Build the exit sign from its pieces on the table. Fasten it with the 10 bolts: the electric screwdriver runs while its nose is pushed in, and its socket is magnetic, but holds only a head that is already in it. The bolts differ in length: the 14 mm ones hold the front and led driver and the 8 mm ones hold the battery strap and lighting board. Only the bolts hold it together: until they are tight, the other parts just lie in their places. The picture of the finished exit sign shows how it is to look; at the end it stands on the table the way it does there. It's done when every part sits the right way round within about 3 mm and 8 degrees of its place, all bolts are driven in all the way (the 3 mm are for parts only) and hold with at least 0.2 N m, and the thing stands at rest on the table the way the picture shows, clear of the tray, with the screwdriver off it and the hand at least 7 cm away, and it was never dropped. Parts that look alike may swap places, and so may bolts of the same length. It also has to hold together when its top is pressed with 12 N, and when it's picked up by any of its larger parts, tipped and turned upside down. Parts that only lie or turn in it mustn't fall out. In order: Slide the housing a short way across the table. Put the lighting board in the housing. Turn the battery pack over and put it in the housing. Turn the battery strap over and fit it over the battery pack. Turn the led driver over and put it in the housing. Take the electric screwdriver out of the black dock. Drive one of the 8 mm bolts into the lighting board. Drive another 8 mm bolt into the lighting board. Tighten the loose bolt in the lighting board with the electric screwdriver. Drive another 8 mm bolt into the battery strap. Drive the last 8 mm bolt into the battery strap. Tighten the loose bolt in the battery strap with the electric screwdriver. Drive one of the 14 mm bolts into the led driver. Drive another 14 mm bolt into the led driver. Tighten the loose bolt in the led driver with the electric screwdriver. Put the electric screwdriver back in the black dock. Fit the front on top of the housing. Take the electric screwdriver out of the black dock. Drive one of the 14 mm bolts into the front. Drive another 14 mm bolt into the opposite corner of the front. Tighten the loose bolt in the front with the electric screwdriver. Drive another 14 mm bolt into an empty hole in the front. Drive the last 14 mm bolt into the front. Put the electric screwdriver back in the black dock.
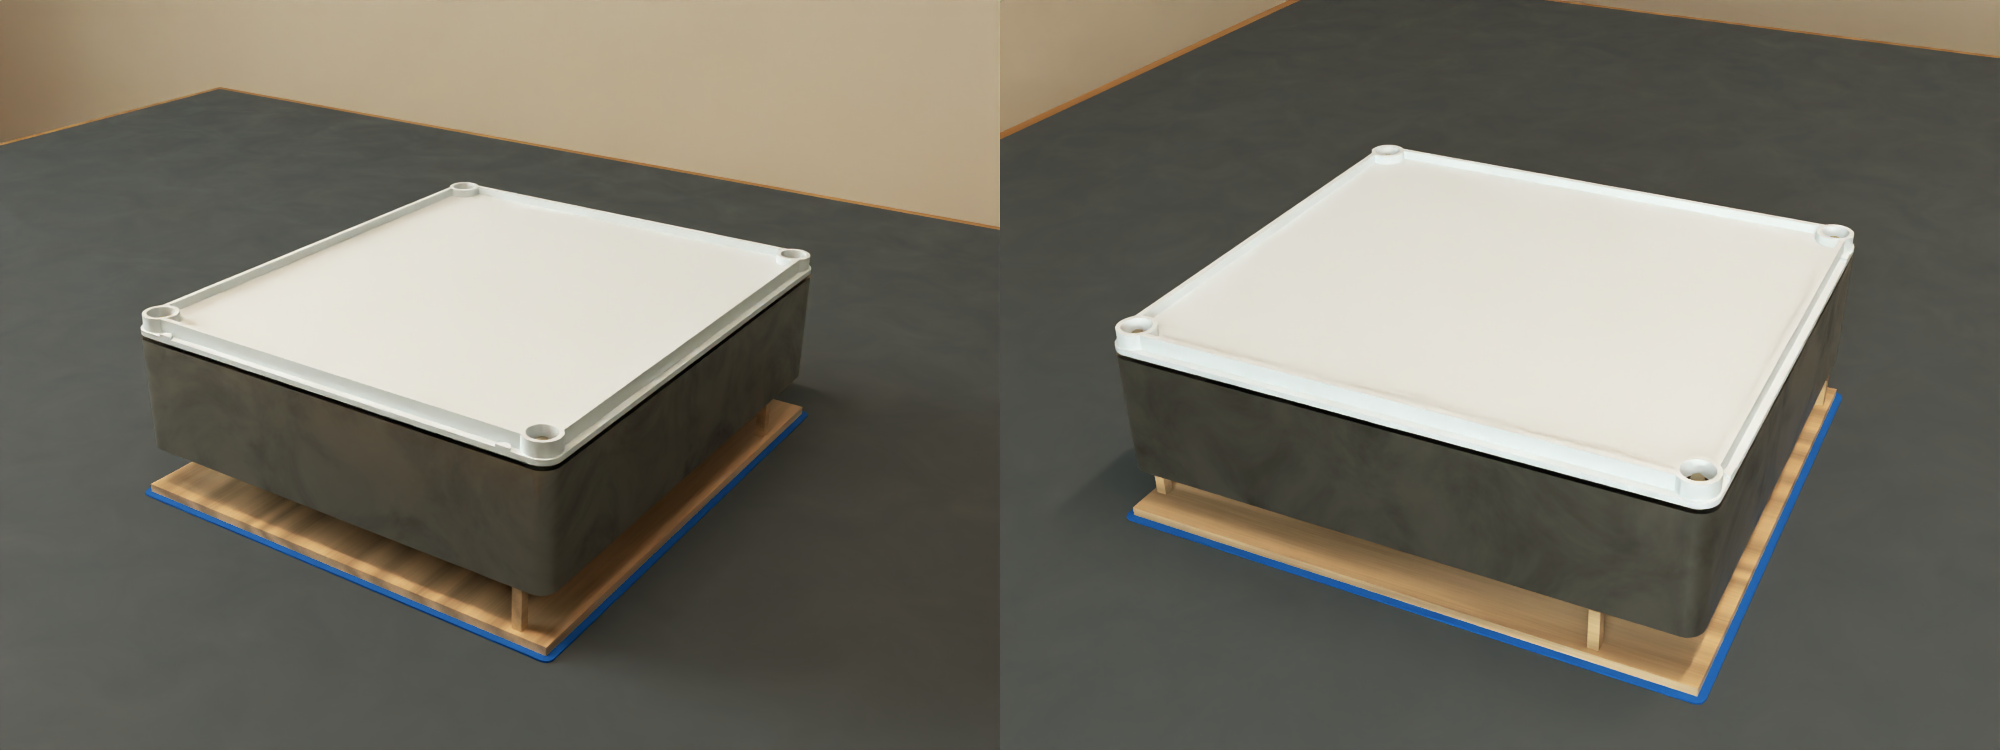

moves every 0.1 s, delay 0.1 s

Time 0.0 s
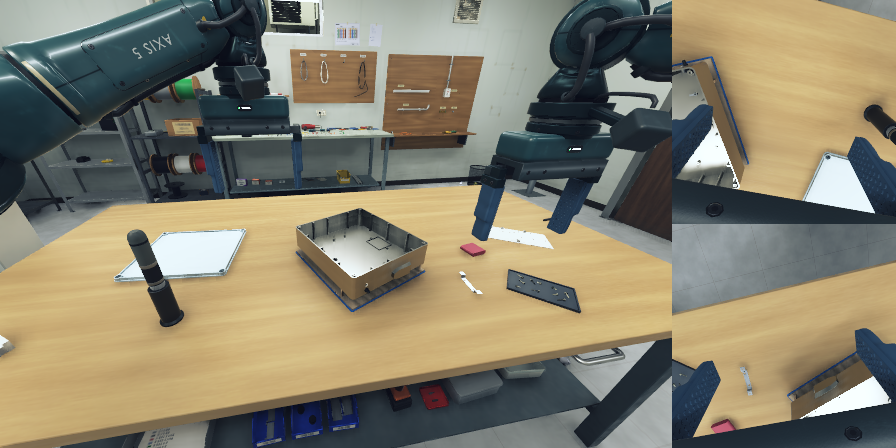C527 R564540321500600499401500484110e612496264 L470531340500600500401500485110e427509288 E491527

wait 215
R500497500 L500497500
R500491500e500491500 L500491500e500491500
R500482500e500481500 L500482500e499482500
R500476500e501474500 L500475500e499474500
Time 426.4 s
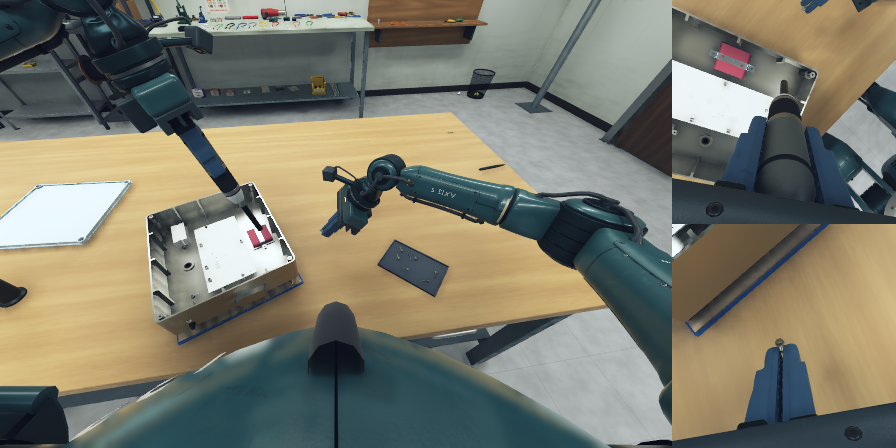C548 R494613344443582499499500600002e586562301 L454555329528596500562482423030e384524282 E500548

L511524529500500478500
L511532523500499480500
L511537518501499483500
L512536512501500487500
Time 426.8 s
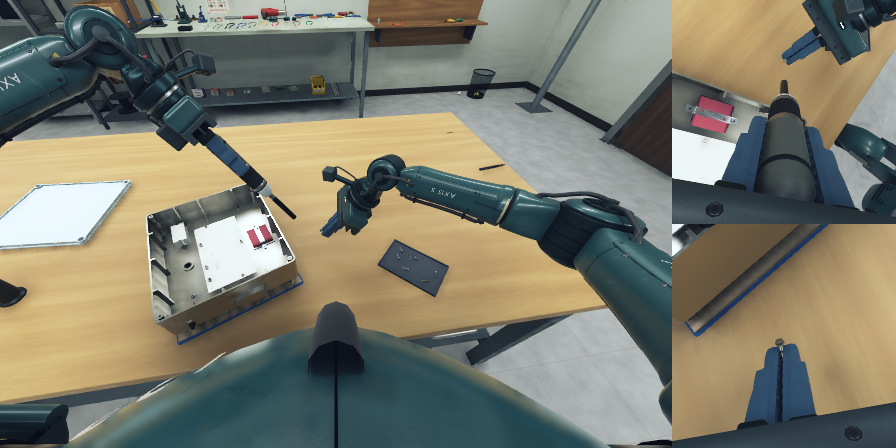C548 R494613344443582499499500600002e586562301 L459566340555583501554465424030e383533282 E500548

L512531508500500491500
L512524503500500494500
L511517500
L508510499
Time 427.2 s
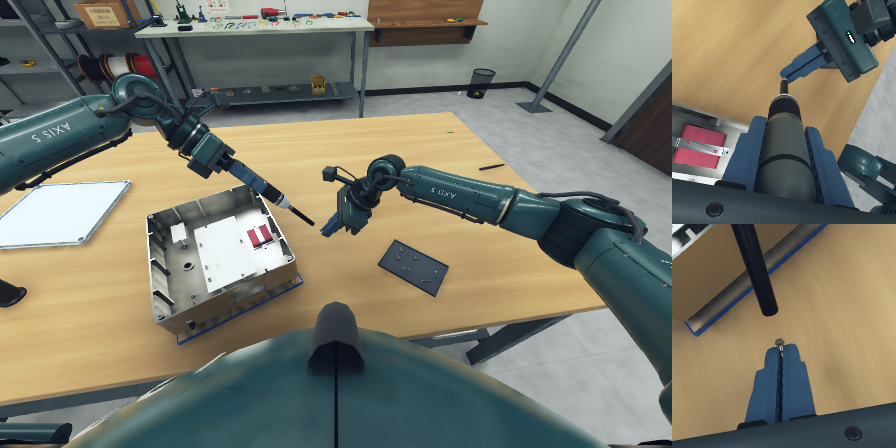C548 R494613344443582499499500600002e586562301 L464578343565576501549459423030e384542282 E500548

L505505499
L502502499
hold
hold
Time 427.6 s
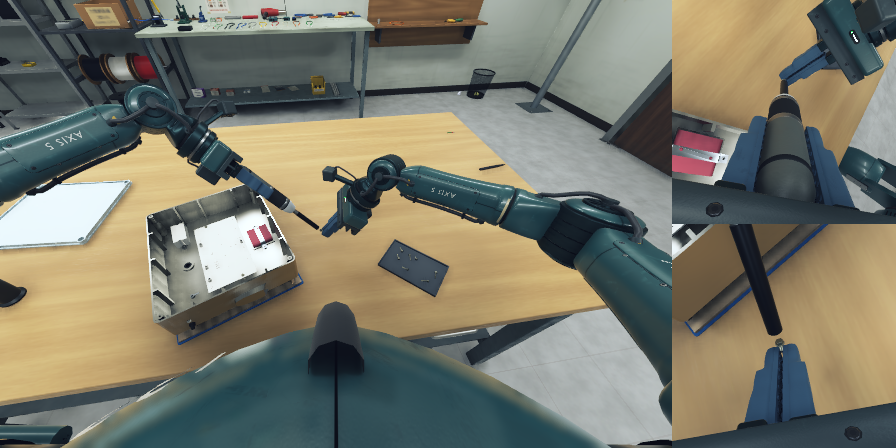C548 R494613344443582499499500600002e586562301 L466580343565576501549459423030e384543283 E500548

R501499500
L500499500
hold
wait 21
L503501500
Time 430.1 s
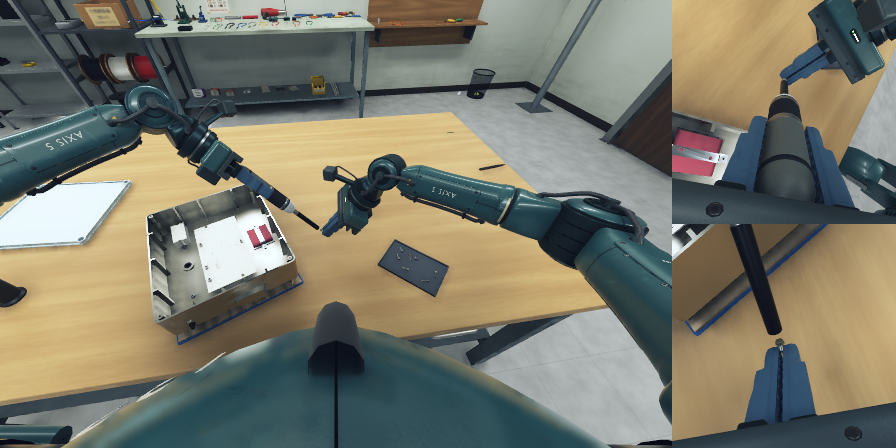C548 R494613344443582499499500600002e587562301 L466580343565576501549459423030e384543283 E500548

L506503501
L506504500
L503502500
L501501500
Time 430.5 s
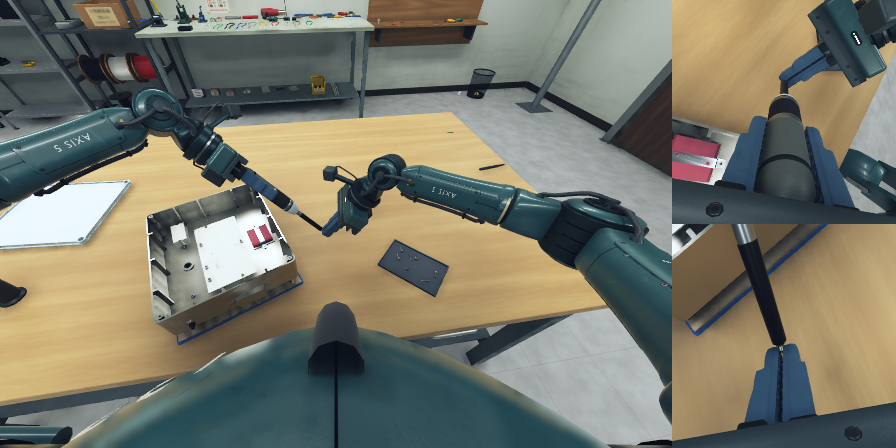C548 R494613344443582499499500600002e586562301 L468582343565576501549459423030e385544284 E500548

L500501500
L499502500
L499502499
hold
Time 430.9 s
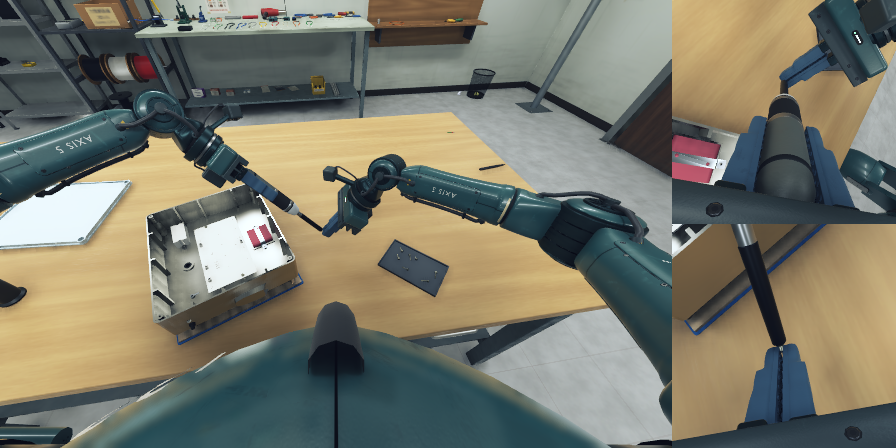C548 R494613344443582499499500600002e587562301 L467582344565576501549459423030e385544284 E500548

hold
L500501500500500500500
R499499500
hold
hold
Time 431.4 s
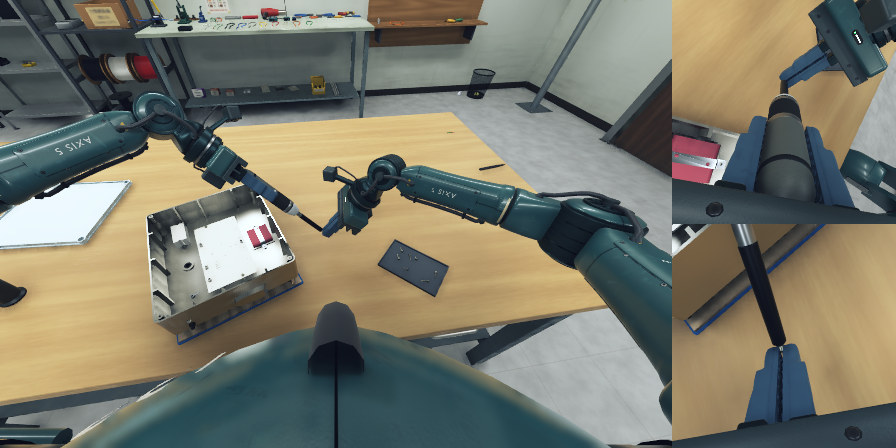C548 R494613344443582499499500600002e586562301 L467582343566575501549459423030e385544284 E500548

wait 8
L501500500
L501499500502502500500
L501499500510511500500e501498501
L501500500518521500500
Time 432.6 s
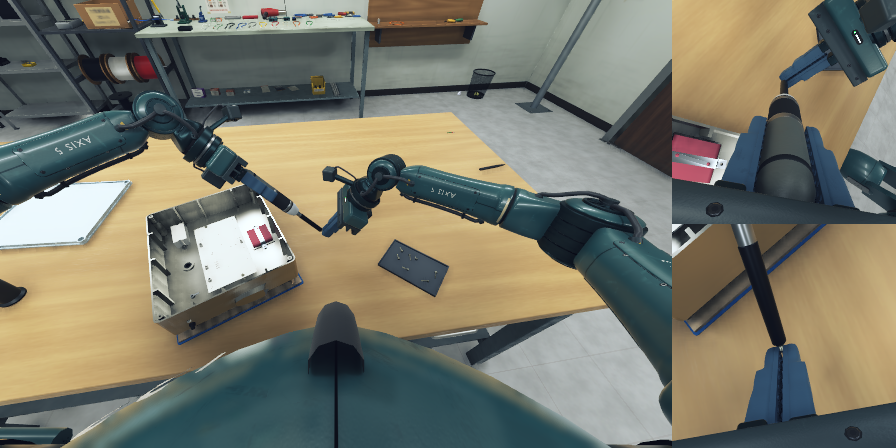C548 R494613344443582499499500600002e586562301 L467582343565576501548459422030e385544284 E500548

L501500501521525500500
L501500501522526500500
L500499501522526500500
L500499501522526500500
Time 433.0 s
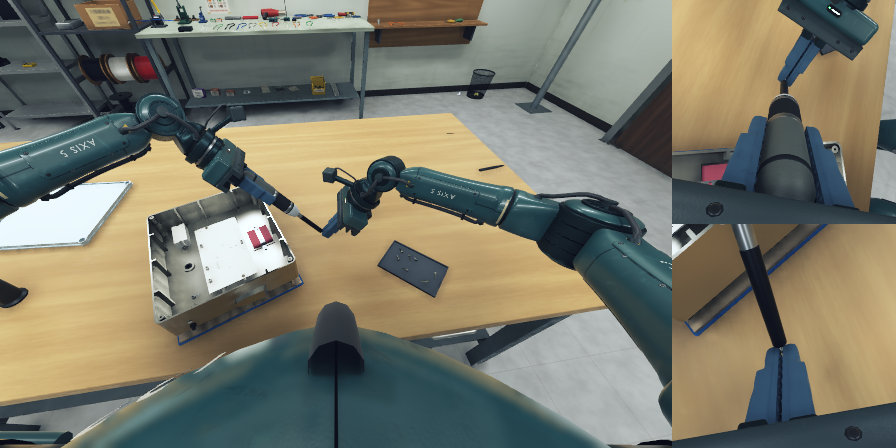C548 R494614344443582499499500600001e586563301 L467583344565576501519485403030e385546284 E500548

L500499501522526500500
L500499501522526499500
L500500500522526499500
L501499500522526500500
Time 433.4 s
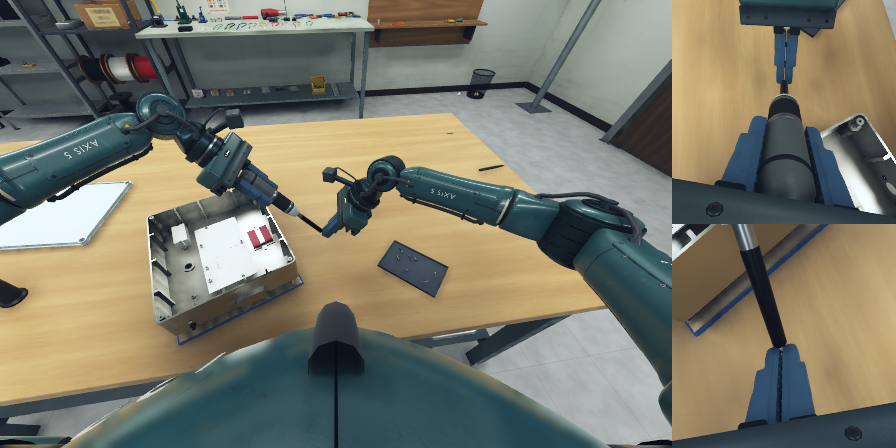C548 R494614344443582499499500600001e586563301 L467583344565576500481516403030e386548284 E500548

L501499501522526500500
L501499501520524500500
L501499501512514499500
hold
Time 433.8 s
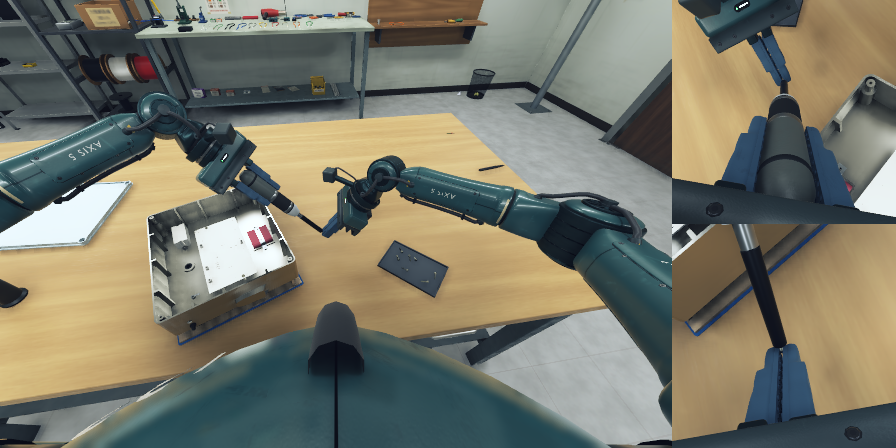C548 R494614344443582499499500600002e586563301 L468583344565576499449543425030e387550285 E500548

hold
L501499500500500500500
hold
hold
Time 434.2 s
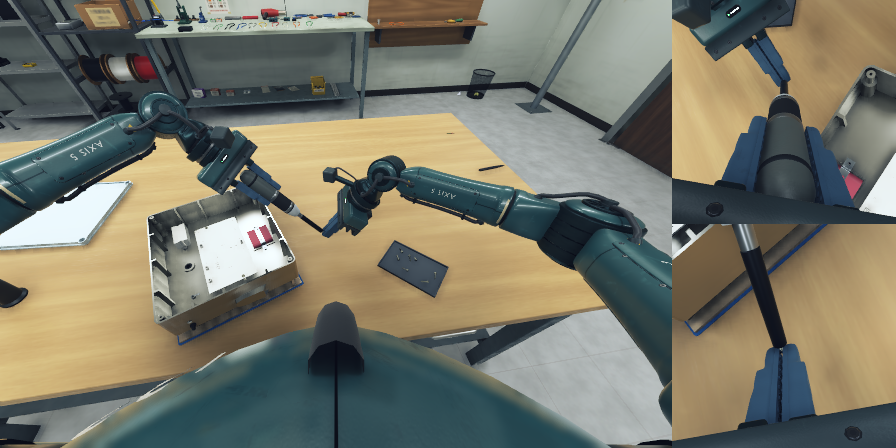C548 R494614344443582499499500600001e586563301 L468583344565576499446545429030e387550285 E500548

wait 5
L500499500
hold
L500499500501500499500
hold
R500501499500500500514
R500501499500500500509
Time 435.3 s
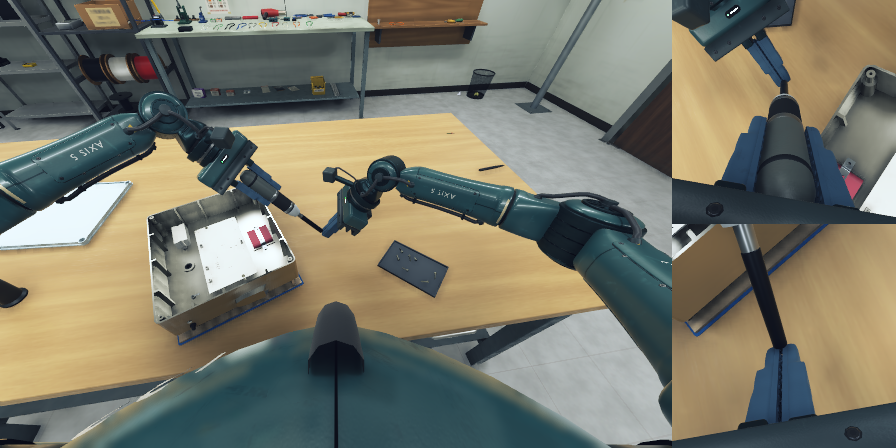C548 R494614344443582499499500600001e586563301 L468583344565576499446546430030e387550285 E500548

L500498500
hold
hold
L499499499
hold
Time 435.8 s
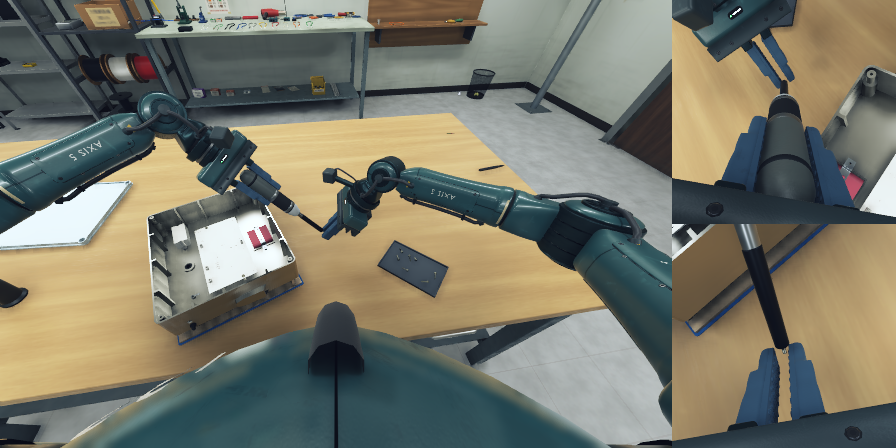C548 R494614344443582499499500600010e586563301 L468583344565576500446546430030e387550285 E500548

L498498500
L497496500
L494493500
L493491500
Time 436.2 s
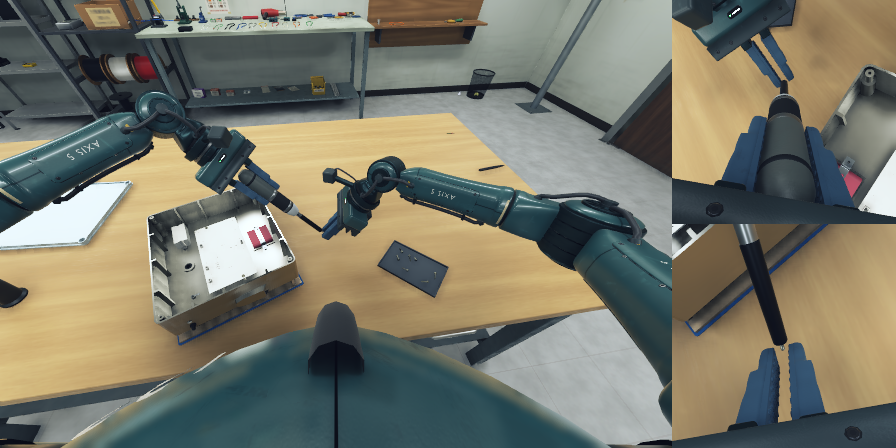C548 R494614344443582499499500600010e586563301 L467583344565576500446546430030e386550284 E500548

L494491500
L496493500
L498496500
L499498500
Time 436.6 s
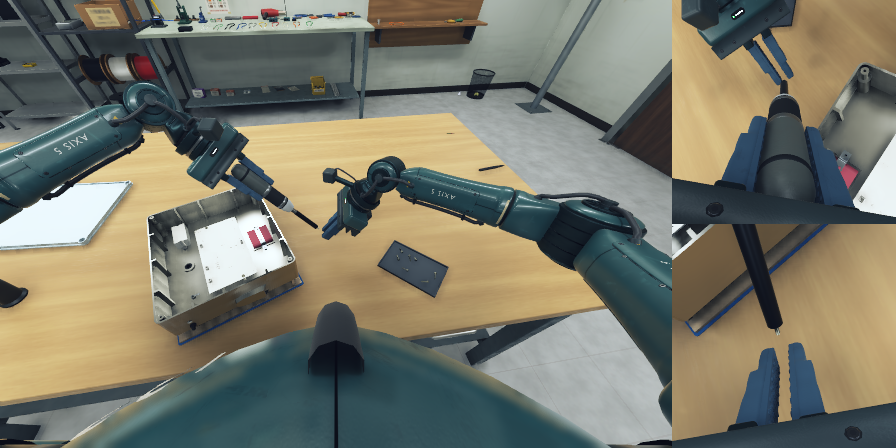C548 R494614344443582499499500600010e586563301 L465579344565576500446546430030e386549284 E500548

hold
hold
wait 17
R501499500 L499498500499500500500
R504497500501499499500 L498496499498498501500
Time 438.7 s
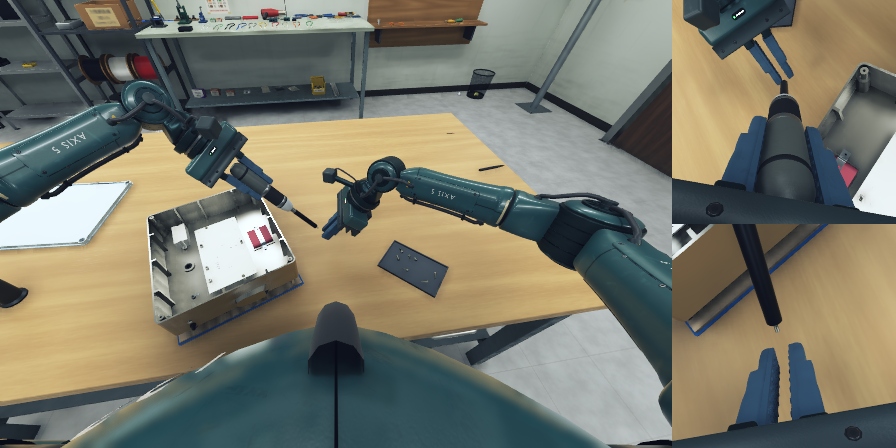C548 R494614344443582499499500600010e586563301 L464579344565576500446546430030e385549284 E500548

R508495499503496498500 L497491499497496502500
R515495498506492497500 L495485499494491504500
R523496497510487495500 L494479499491486507500
R532498496514481492500 L494475498487480511500
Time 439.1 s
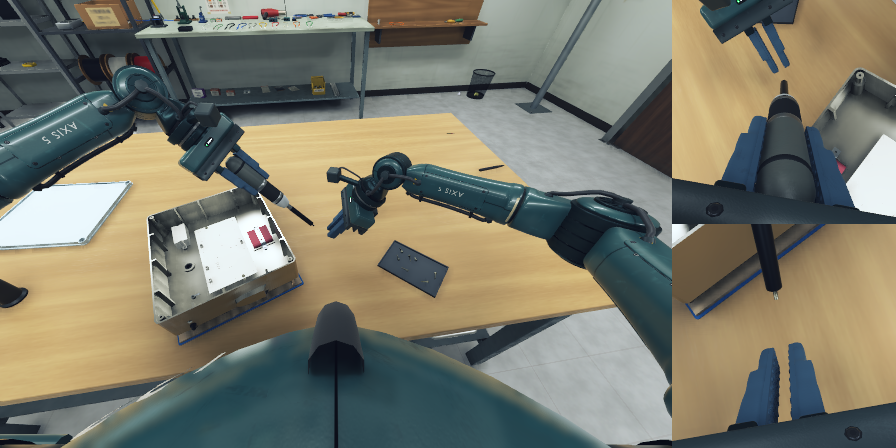C548 R499612344446584500491494599010e589561300 L463575344561579500451538422030e385546284 E500548

R537501495517475489500 L495471497485475513500
R541505496520470487500 L496469497484470515500
R542508496520467486500 L496469497484467516500
R541509496519465485500 L496471496485465517500
